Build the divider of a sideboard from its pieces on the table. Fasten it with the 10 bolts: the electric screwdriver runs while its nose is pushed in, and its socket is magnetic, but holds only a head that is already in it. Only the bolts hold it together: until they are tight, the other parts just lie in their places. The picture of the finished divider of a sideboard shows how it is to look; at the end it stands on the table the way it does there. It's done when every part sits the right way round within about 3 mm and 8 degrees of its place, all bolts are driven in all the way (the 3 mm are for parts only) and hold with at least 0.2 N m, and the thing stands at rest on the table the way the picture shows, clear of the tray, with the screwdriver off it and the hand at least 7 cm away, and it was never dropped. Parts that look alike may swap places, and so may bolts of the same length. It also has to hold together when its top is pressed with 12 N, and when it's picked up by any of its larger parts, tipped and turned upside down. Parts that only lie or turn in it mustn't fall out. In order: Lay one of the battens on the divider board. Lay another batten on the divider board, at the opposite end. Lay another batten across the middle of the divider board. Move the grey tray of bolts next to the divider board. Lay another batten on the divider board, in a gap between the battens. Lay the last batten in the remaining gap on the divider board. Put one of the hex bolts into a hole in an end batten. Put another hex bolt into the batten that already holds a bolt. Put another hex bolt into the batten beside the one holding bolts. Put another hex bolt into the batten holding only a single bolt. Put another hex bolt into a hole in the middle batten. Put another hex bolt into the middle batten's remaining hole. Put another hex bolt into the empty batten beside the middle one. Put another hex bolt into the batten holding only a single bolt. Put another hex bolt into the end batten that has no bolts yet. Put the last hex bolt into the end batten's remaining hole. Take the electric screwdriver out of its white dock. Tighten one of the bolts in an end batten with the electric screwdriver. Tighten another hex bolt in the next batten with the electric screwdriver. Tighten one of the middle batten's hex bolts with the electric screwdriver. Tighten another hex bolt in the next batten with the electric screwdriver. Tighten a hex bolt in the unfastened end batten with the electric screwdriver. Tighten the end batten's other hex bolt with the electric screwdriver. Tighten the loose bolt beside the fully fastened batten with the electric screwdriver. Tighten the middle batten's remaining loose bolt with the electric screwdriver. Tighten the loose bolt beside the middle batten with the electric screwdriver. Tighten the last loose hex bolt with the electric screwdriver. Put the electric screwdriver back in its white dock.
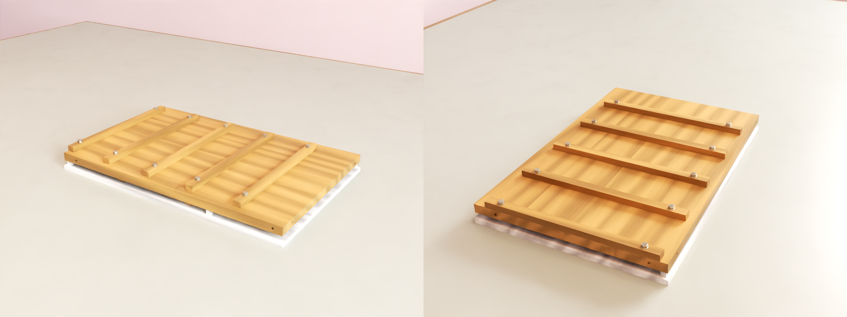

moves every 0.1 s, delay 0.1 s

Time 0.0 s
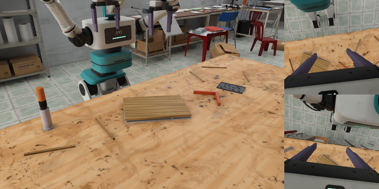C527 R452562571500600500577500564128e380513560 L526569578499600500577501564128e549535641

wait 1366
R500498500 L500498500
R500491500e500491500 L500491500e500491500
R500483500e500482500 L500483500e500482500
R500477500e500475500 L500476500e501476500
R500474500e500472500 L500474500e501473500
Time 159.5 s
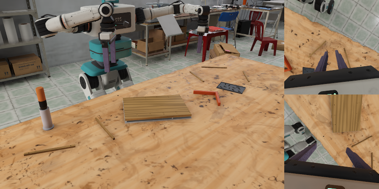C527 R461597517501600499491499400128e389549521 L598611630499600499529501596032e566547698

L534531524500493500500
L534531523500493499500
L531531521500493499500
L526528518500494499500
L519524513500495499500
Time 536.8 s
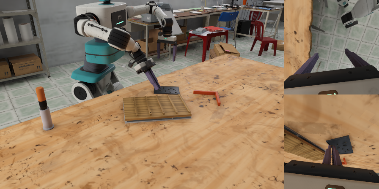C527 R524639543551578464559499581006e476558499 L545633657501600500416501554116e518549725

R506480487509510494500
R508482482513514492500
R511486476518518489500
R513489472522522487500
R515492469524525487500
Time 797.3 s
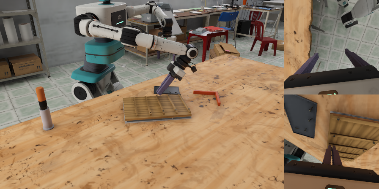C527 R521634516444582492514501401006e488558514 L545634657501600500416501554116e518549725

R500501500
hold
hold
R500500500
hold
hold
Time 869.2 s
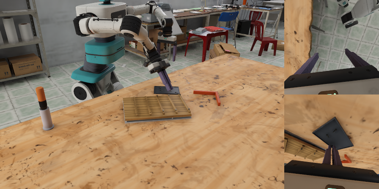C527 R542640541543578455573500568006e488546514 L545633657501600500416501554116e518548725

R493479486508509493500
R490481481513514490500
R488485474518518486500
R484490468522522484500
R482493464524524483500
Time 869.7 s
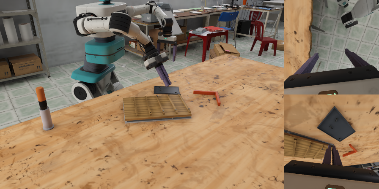C527 R537630533547580462583475550006e475542499 L545633657501600500416501554116e518548725

R481495463525525484500
R481495464527525485500
R482496464528525486500
R483496464528525488500
R482497464528525489500
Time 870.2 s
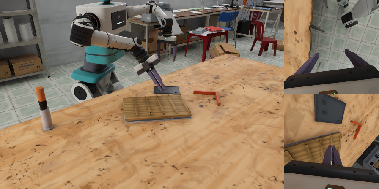C527 R527626513556580478580441488006e437550480 L545633657501600500416501554116e518548725

R482497463529525490500
R481498463529525491500
R481500464530524493500
R482501464530524494500
R483502465529523495500
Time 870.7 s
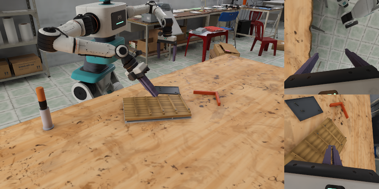C527 R517626493563578495549456425006e404555481 L545633657501600500416501554116e518548725

R484505469527520496500e479507508
R487509476522516498500
R491512483516512499500
R494513489510508499500
R497513494505504500500
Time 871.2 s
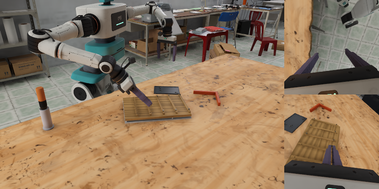C527 R510629477567574507517494402006e394557484 L545633657501600500416501554116e518549725

R499511498
R500509500
R500505501500500500500
hold
hold
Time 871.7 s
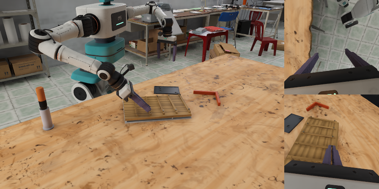C527 R509634476567573508513499401006e395557484 L545633657501600500416501554116e518549725

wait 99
R500501500
R500503500
R500504500
R500503500
R500503499
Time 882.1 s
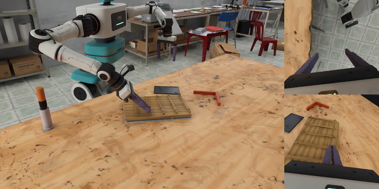C527 R509635476567573508513499401006e395557484 L545633657501600500416501554116e518549725

R499503499
R499503500
R500503500
hold
hold
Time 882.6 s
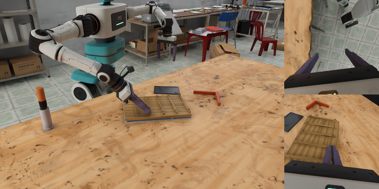C527 R509637476567573508513499401006e396557483 L545633657501600500416501554116e518549725

hold
R500500500
hold
hold
hold
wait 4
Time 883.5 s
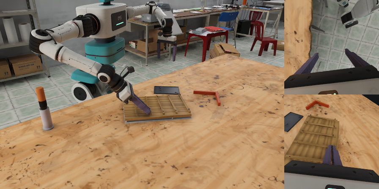C527 R509637476567573508513499401006e396557483 L545633657501600500416501554116e518549725

hold
hold
hold
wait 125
R500501500
R500501500501500500514
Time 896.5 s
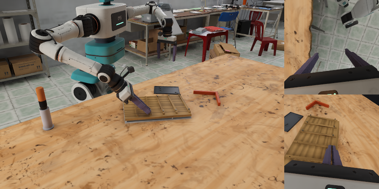C527 R509637476567573508513499401006e396557483 L545633657501600500416501554116e518549725

R500501500501500500509
hold
hold
hold
R500501500
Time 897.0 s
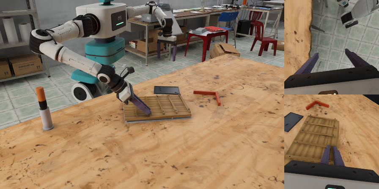C527 R509638476567573509513500401015e396557483 L545633657501600500416501554116e518549725

hold
R499500500
R499497499
R498494499
R497491500
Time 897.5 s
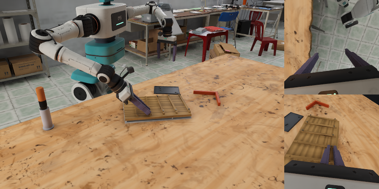C527 R509637476567573509513500401015e396557483 L545633657501600500416501554116e518549725

R496486503
R497483506500501500503
R502482514500503500500
R506484523500504501500
R510489533500506502500
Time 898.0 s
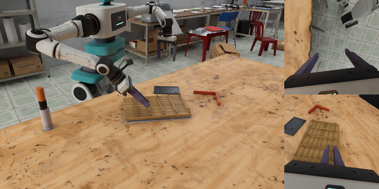C527 R508629480568573506510499401015e392557485 L545633657501600500416501554116e518549725

R513493541500508502503
R516497547501509502495
R517500549501509501500
R517502550501510501500
R515503549501510501505
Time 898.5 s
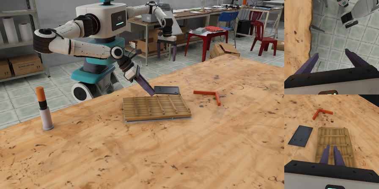C527 R515627504565576497495500400018e401556482 L545633657501600500416501554116e518549725

R516503549500510501500e563500491
R517504549500510501500
R518506549501510500500e579505505
R516508547501509500500
R514509541500508501500
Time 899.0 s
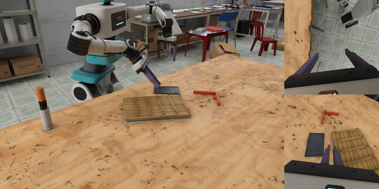C527 R524629531563576485477500403013e437558480 L545634657501600500416501554116e518549725

R512512536500507501500
R509516528500505500500
R506516520500504500500
R503515511
R500514504
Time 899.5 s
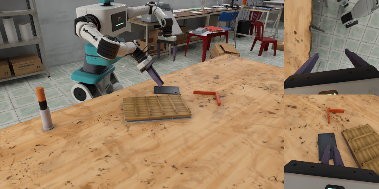C527 R529636547560577478466500406013e465566491 L545633657501600500416501554116e518549725

R499511500
R500506500
hold
R499501500
Re500496500
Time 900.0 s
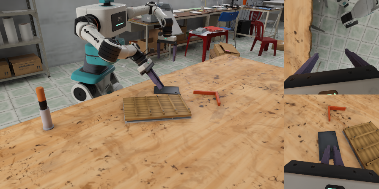C527 R529640547560577479467500406013e466569493 L545633657501600500416501554116e518549725

hold
hold
hold
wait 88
R500501500
R500503499500500501500
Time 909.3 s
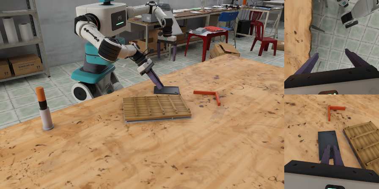C527 R529640547560577479467500406013e466568493 L545633657501600500416501554116e518549725

R500505500
R500506500
R500506500
R500504500
R500502500
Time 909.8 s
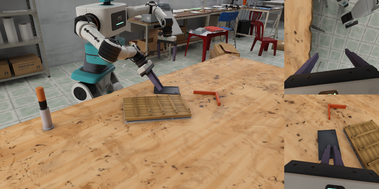C527 R529643547560577479467500406013e466569493 L545633657501600500416501554116e518549725

hold
R500500499500500500487
hold
R500500500
hold
